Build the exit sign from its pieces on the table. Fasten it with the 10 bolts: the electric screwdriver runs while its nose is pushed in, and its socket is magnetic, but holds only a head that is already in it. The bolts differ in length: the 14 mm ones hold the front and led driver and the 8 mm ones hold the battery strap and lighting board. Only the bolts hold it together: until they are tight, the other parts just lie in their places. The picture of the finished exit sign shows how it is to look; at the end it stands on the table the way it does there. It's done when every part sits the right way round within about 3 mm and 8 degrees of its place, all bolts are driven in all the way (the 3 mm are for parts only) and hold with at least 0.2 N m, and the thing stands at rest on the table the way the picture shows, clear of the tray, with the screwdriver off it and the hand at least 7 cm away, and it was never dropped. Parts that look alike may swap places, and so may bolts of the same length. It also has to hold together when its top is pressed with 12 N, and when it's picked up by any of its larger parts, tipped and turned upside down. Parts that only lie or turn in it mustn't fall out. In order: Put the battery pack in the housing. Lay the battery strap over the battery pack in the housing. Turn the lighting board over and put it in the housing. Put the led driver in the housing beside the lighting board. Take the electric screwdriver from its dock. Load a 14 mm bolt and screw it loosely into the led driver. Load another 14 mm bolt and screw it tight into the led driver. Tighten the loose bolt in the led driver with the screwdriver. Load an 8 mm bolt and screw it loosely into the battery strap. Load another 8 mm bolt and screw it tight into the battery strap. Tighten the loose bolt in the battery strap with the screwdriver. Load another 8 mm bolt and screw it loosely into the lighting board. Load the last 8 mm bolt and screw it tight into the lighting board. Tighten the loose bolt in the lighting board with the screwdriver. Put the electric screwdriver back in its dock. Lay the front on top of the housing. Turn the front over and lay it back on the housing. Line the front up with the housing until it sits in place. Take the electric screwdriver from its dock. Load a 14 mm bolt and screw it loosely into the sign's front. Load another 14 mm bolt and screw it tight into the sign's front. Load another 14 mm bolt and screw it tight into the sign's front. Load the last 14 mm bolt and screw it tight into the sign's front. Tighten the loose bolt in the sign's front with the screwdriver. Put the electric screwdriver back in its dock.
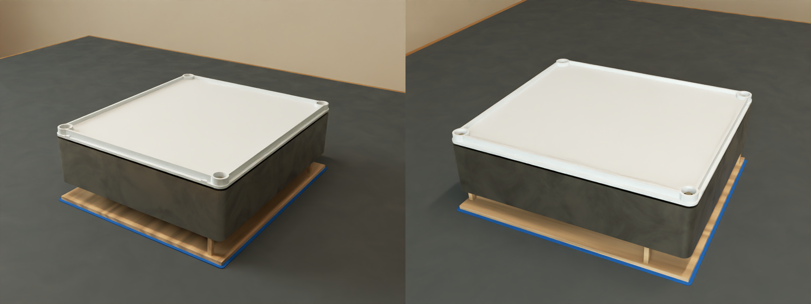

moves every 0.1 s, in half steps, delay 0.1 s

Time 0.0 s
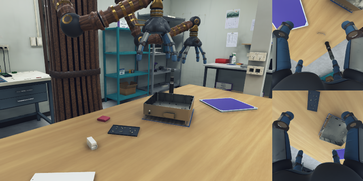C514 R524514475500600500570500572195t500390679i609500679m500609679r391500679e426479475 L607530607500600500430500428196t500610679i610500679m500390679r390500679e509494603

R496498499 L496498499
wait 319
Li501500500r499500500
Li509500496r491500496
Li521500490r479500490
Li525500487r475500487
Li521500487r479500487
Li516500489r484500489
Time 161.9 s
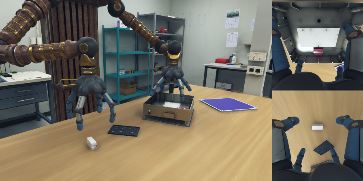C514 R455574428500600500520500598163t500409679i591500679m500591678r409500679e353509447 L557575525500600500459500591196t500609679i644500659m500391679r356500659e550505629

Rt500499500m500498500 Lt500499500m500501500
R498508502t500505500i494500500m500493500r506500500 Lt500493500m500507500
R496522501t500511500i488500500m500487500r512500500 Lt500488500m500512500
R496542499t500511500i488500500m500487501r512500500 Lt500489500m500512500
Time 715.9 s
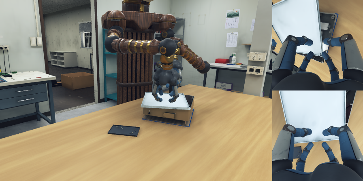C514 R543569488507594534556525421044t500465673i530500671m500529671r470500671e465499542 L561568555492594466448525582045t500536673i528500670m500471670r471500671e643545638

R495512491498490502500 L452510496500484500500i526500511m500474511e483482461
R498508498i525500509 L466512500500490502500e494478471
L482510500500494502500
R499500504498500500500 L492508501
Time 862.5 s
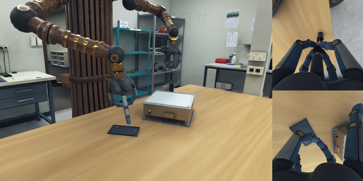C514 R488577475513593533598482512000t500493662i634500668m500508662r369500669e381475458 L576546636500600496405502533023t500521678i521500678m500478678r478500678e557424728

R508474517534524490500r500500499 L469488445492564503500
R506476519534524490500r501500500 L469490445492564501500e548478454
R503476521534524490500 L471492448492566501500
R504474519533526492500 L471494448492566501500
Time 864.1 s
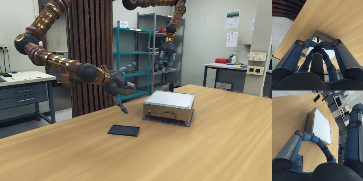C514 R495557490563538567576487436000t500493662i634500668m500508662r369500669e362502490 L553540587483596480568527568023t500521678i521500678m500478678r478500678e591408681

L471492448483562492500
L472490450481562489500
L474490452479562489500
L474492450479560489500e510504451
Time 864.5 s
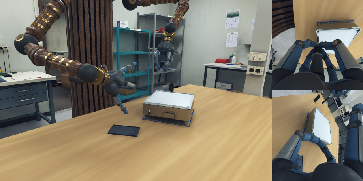C514 R495557490563538568576487437000t500493662i634500668m500508662r369500669e362502490 L547539575479595476593527524023t500521678i521500678m500478678r478500678e596405666

L473492448479560489500e510514457
L473492448479560487500
L470490450478560487500
L469490447478560487500
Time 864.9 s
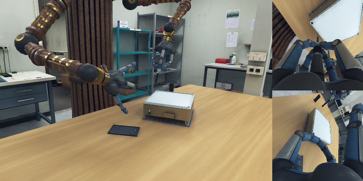C514 R495557490563538568576486437000t500493662i634500668m500508662r369500669e362502490 L541537563475593472595518475023t500521678i521500678m500478678r478500678e598405654

L469490447478558487500e501502444
L469488445476558485500e500508452
L473488446474558484500
L475488448474558484500
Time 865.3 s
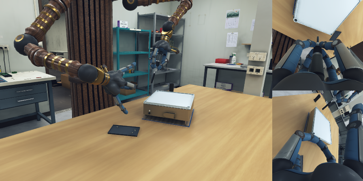C514 R495557490563538568576487437000t500493662i634500668m500508662r369500669e361503490 L534535550471590468575500433023t500521678i521500678m500478678r478500678e599404641

L474490450474558482500
L474490450474556480500
L474490450474556482500
L471490448472556482500
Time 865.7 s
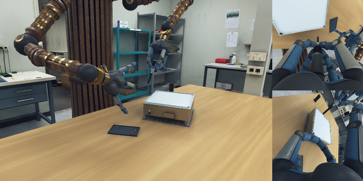C514 R495557490563538568576487437000t500493662i634500668m500508662r369500669e361503490 L529534538468588464537477410023t500521678i521500678m500478678r478500678e597399625

L473490446470556480500
L477492448472556480500
L477492448472554482500
L471490446474550484500
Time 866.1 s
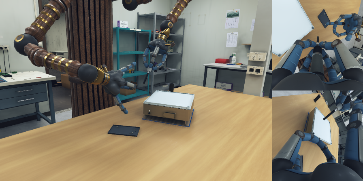C514 R495557490563538568576486437000t500493662i634500668m500508662r369500669e361503490 L523532525464585461491455411023t500521678i521500678m500478678r478500678e592394608

L465488447478542485500
L458488448485528490500i466502476
L456488452491516495500t499476485
R499498504 L457488456t499476485e478506455
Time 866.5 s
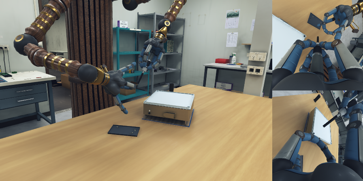C514 R495557490563538568576486437000t500493662i634500668m500508662r369500669e361503490 L515530513460582459463445425023t500521678i521500678m500478678r478500678e586392594

L460490465
L469494474r536500474
L478496481
L487496488
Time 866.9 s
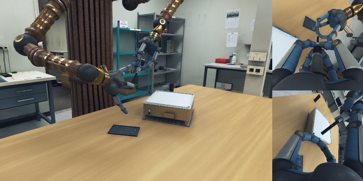C514 R495557490563538568576486437000t500493662i634500668m500508662r369500669e361503490 L507529505460582459462445426023t500521678i521500678m500478678r478500678e582393586

L493496495
hold
L499498504
hold
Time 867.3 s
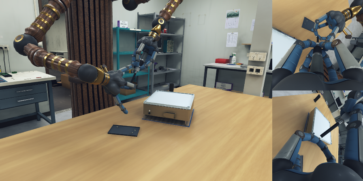C514 R495557490563538568576486437000t500493662i634500668m500508662r369500669e361503490 L506529503460582459462445426023t500521678i521500678m500478678r478500678e581394584

Lt499476485
Lt499476485
Lt499476485
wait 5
L501496504500500498500t499476484
L506496503t499476484
L506496503502500498500
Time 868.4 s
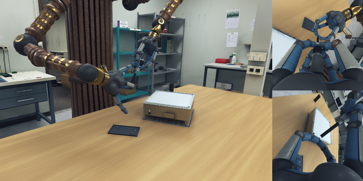C514 R495557490563538568576486437000t500493662i634500668m500508662r369500669e361503490 L506529503461582459462445426023t500521678i521500678m500478678r478500678e581394584

L506496503503500496500
L504494503
hold
hold
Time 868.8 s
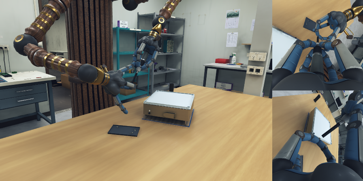C514 R495557490563538568576486437000t500493662i634500668m500508662r369500669e361503490 L507529503462583460461446425023t500520678i521500678m500478678r478500678e579390582

Lr536501473
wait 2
Lt499476485
Lt499476485m499533477
Lt499476485
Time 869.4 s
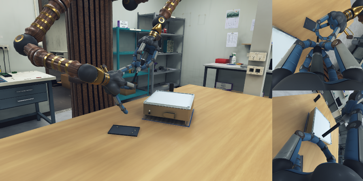C514 R495557490563538568576486437000t500493662i634500668m500508662r369500669e361503490 L507529503462583460461446425023t500520678i521500678m500478678r478500678e579390582

Lt499476485
Lt499476485
L499500504
L499502504
L498506502t499476484
L498508502t499476484
L496508499t499476485
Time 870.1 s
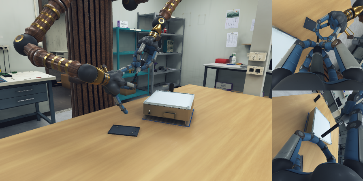C514 R495557490563538568576486437000t500493662i634500668m500508662r369500669e361503490 L507530503462583460461446425023t500520678i521500678m500478678r478500678e579392582

L496506499t499476485
L494504499t499476485
L496502499t499476484
R499496504m501497498 L498502502t499476484
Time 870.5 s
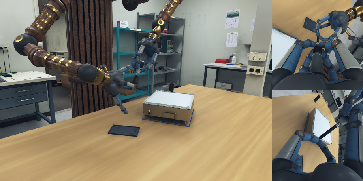C514 R495557490563538568576486437000t500493662i634500668m499508662r369500669e361503490 L506532502462583460461446425023t500521678i521500678m500478678r478500678e579394581

Lt499476485
L499500504500502500500
L499498504498506498500
L499498504495512495500t499476484
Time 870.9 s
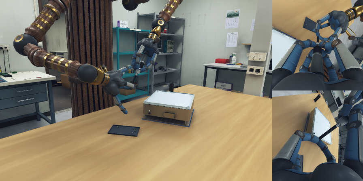C514 R495557490563538568576487437000t500493662i634500668m500508662r369500669e361503490 L506532502462583460461446425023t500520678i521500678m500478678r478500678e579394580

L497498504491518491500t499476484
L497500504489520489500t499476484
L498502502491516491500t499476485
L498504500495510495500t499476485
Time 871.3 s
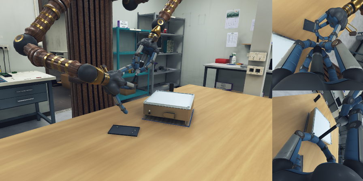C514 R495557490563538568576486437000t500493663i634500668m500508662r369500669e361503490 L506532502462583460449445434023t500520678i521500678m500478678r478500678e578393580

L498508500
L496510499t499476484
L496510499t499476484
L498508500t499476484
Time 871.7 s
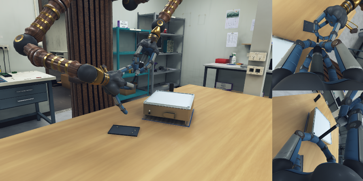C514 R495558489563538568576487437000t500492663i634500668m500508662r369500669e361503490 L506533501461583460445444438023t500521678i521500678m500478678r478500678e578394579

Lt499476485r536500474
L499500504t499476485
L503494506t499476485
L507488509t499476484
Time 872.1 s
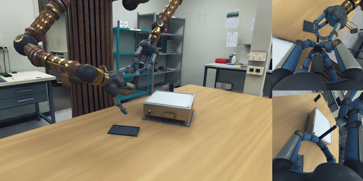C514 R495558489563538568576487437000t500492663i634500668m499508662r369500669e361503490 L506533501461583459445444438023t500521678i521500678m500478678r478500678e578395580

R501494504 L509484509t499476484
L507482509t499476484
L505482509t499476484
L503488508t499476484
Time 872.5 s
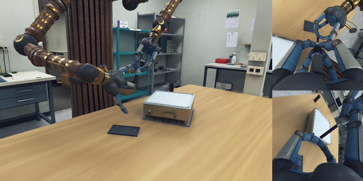C514 R495557490563538568576486437000t500493663i634500668m500508663r369500669e361503490 L507530502462583460445444438023t500520678i521500678m500478678r478500678e578391581

L501494506t499476484
R499500504 Lt499476484
Lt499476484
Rm500497498 Lt499476484
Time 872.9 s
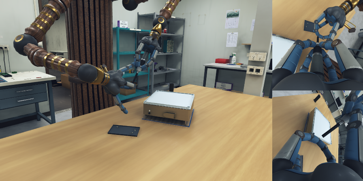C514 R495557490563538568576486437000t500493663i634500668m500508663r369500669e361503490 L508529503462583460445444438023t500520678i521500678m500478678r478500678e578389581

Lt499476484
Lt499476484
Lt499476484m500533477
Lt499476484
Lt499476484
Lt499476484
L503498506498504498500t499476484
L507500511497510496500t499476484
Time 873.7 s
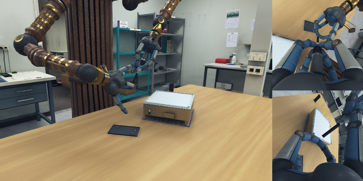C514 R495557490563538568576486437000t500493663i634500668m500508663r369500669e361503490 L508529503462583460445444438023t500520678i521500678m500478678r478500678e578389581

L510504515493516493500t499476484
L516510518489522489500t499476484
L514510518486528486500t499476484
L506504513486530486500t499476484
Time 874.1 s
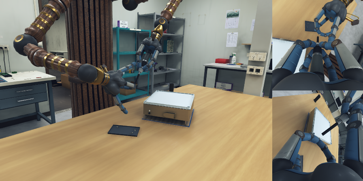C514 R495557490563538568576486437000t500493663i634500668m500508663r369500669e361503490 L511531505462583460433445451023t500520678i521500678m500478678r478500678e579389583

L503500508486528486500t499476484
L501498506486528484500t499476484
R500498502m499498498 L499496506486530484500t499476484
L499496504486530486500t499476484
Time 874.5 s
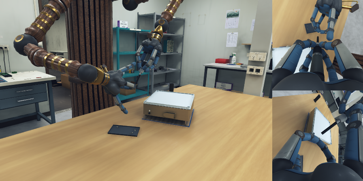C514 R495557490563538568576486437000t500493663i634500668m500508663r369500669e361503490 L511532507462583459418450474023t500520678i521500678m500478678r478500678e579390583

L501498504486528486500t499476484
L501500504486528486500t499476484
L499498504486528486500t499476484
L498498502486528484500t499476484
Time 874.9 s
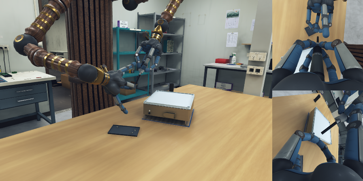C514 R495557490563538568576486437000t500493663i634500668m499508662r369500669e361503490 L511532507462583459409458498023t500520678i521500678m500478678r478500678e579390583

Rm500497498 L496496501486530484500t499476484
L492494499486528486500t499476484
L491492493487526488500t499476484
L487488490489522489500t499476484e479486475
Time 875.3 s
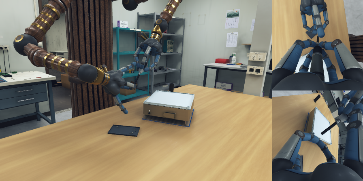C514 R495557490563538568576486437000t500493663i634500668m499508662r369500669e361503490 L510531506462582458408469523023t500520678i521500678m500478678r478500678e578389582

L487486490491516491500t499476484
L489488492495512493500t499476484
L494492497497508496500t499476484
Lt499476484
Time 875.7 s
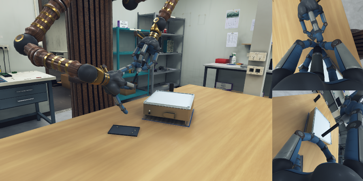C514 R495557490563538568576487437000t500493663i634500668m499508663r369500669e361502490 L507529503462582458409477535023t500520678i521500678m500478678r478500678e575386578

Lt499476484
Lt499476484
Lt499476484
Lt499476484
Lt499476484
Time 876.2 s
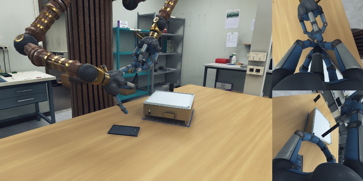C514 R495557490563538568576486437000t500493663i634500668m499508663r369500669e361502490 L507529503462582458410477536023t500520678i521500678m500478678r478500678e574386578

Lt499476484
Lt499476484
Lt499476484
Lt499476484
L498500502t499476484
L498502500t499476484
L496504499t499476484
L494506499t499476484r536500473
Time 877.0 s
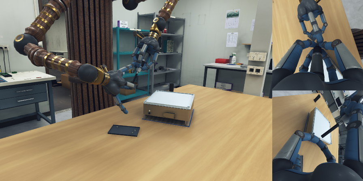C514 R495557490563538568576486437000t500493663i634500668m499508663r369500669e361502490 L507530503462582458410477536023t500520678i521500678m500478678r478500678e574386577

L494506499t499476484
Rm501497498 L496504499t499476484
L498504500t499476484
Lt499476484
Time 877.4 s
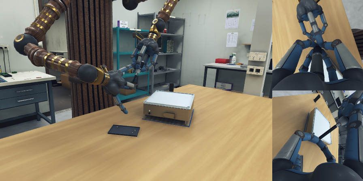C514 R495557490563538568576487437000t500493663i634500668m499508662r369500669e361502490 L506532502462582458410477536023t500520678i521500678m500478678r478500678e574388576

Lt499476485
L501498504t499476485
L501496506498504498500t499476484
L501496506495512495500t499476484
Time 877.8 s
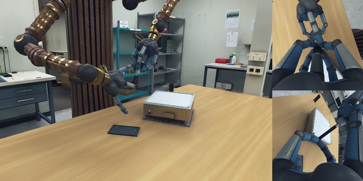C514 R495557490563538568576487437000t500493663i634500668m500508663r369500669e361502490 L506532502462582458410477536023t500520678i521500678m500478678r478500678e574389576

L499496504491518491500t499476484
L499498504489520489500t499476484
L500500502491516491500t499476484
Rm500497498 L500504502495510495500t499476484
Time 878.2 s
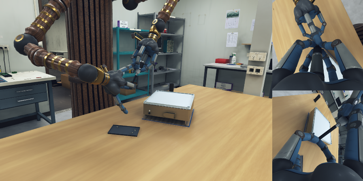C514 R495557490563538568576486437000t500493663i634500668m500508663r369500669e361502490 L506532502462582457414485548023t500520678i521500678m500478678r479500678e574388576

L498504500t499476485
L496506499500502500500t499476485
L496506499t499476485
L496506499t499476485
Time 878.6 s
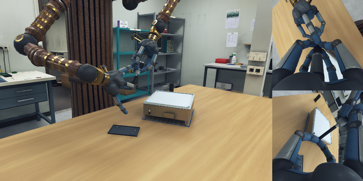C514 R495558489563538568576487437000t500492663i634500668m499508663r369500669e361502490 L506533501462582457416488552023t500520678i521500678m500478678r479500678e574389575

Lt499476485
L497500504t499476485
Rm502496497 L499494506t499476485e495496495
L503490508t499476485
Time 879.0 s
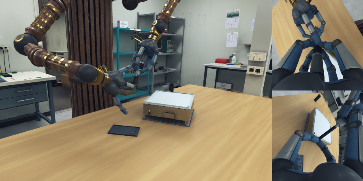C514 R495558489563538567576487437000t500492663i634500668m499508663r369500669e361502490 L506533501461582458416488553023t500520678i521500678m500478678r479500678e574390575

L505484511t499476485
L505480511t499476484
Rm500497497 L507480511t499476484
Rm499497497 L505484509t499476484i466501476
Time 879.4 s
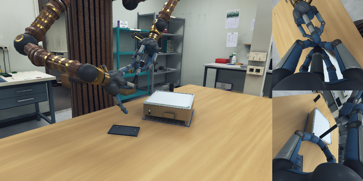C514 R495557490563538568576486437000t500492663i634500668m501508663r369500669e361502490 L507530503461582458416488553023t500521678i521500678m500478678r479500678e574387577

Rt500502499 L501490506t499476485
Lt499476485
Lt499476484
Lt499476484
Lt499476484
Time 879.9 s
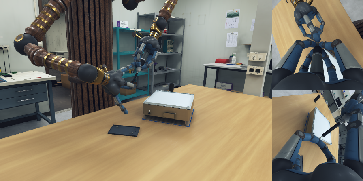C514 R495557490563538568576486437000t500493662i634500668m500507662r369500669e361502490 L507529503461582458416487552023t500520678i521500678m500478678r478500678e574385578

Lt499476485
Lt499476485
Lt499476484
Lt499476484
Lt499476484
Lt499476485
Lt499476485
Lt499476484
Lt499476484
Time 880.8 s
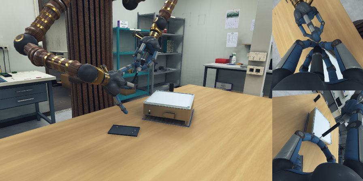C514 R495557490563538568576486437000t500493662i634500668m500507662r369500669e361502490 L507529503461582458416487552023t500520678i521500678m500478678r478500678e574385578

Lt499476484
Lt499476485
Lt499476485
Lt499476484
Lt499476484
Lt499476484
Lt499476485
Lt499476485
Lt499476484
Lt499476484
Lt499476484
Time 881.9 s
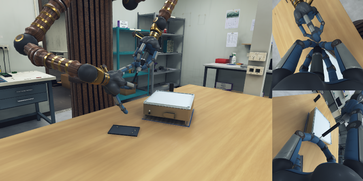C514 R495557490563538568576486437000t500493662i634500668m500507662r369500669e361502490 L507529503461582458416487552023t500520678i521500678m500478678r478500678e574385578

Lt499476485
Lt499476485
Lt499476484
Lt499476484
Lt499476484
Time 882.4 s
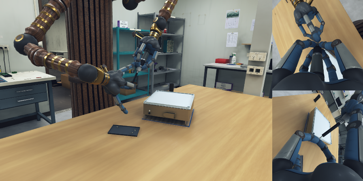C514 R495557490563538568576486437000t500493662i634500668m500507662r369500669e361502490 L507529503461582458416487552023t500520678i521500678m500478678r478500678e574385578

Lt499476485
Lt499476485
Lt499476484
Lt499476484
Lt499476484
Lt499476485
Lt499476485
Lt499476484
Lt499476484
Lt499476484
Lt499476485
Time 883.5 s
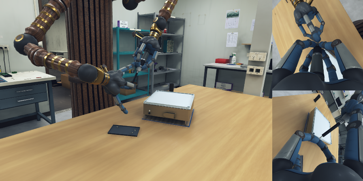C514 R495557490563538568576486437000t500493662i634500668m500507662r369500669e361502490 L507529503461582458416487552023t500520678i521500678m500478678r478500678e574385578

Lt499476485
Lt499476484
Lt499476484
Lt499476484
Lt499476485
Lt499476485
Lt499476484i466502476
Lt499476484
Lt499476484
Lt499476485
Lt499476485
Lt499476485
Lt499476484
Lt499476484
Lt499476485
Lt499476485
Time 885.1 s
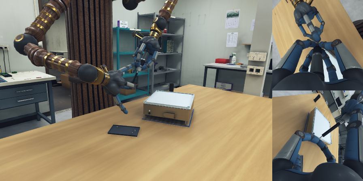C514 R495557490563538568576486437000t500493662i634500668m500507662r369500669e361502490 L507529503461582458416487552023t500520678i521500678m500478678r478500678e574385578

Lt499476485
Lt499476484
Lt499476484
Lt499476485
Lt499476485
Lt499476485
Lt499476484
Lt499476484
Lt499476485
Lt499476485
Lt499476485
Lt499476484
Lt499476484
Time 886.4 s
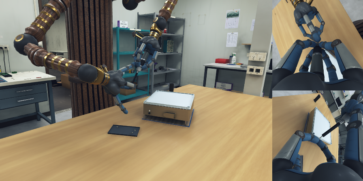C514 R495557490563538568576486437000t500493662i634500668m500507662r369500669e361502490 L507529503461582458416487552023t500520678i521500678m500478678r478500678e574385578

Lt499476485
Lt499476485
Lt499476485
Lt499476484
Lt499476484
Lt499476485
Lt499476485
Lt499476485
Lt499476484
Lt499476484
Lt499476485
Lt499476485
